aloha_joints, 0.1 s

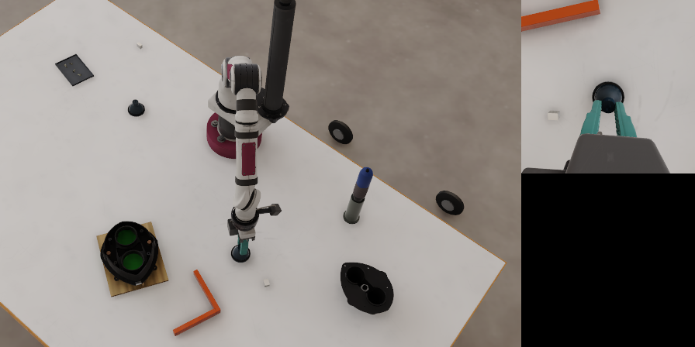R joints -43 40 103 -11 44 69, 300 279 56, 0 0 -100, -60 -80 0, 18. Camera 989 764 1655, -47 -31 -83, -63 78 6
[-0.747, 0.691, 1.794, -0.196, 0.763, 1.196, 0.23]

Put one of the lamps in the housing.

[-0.720, 0.617, 1.762, -0.243, 0.901, 1.083, 0.00]
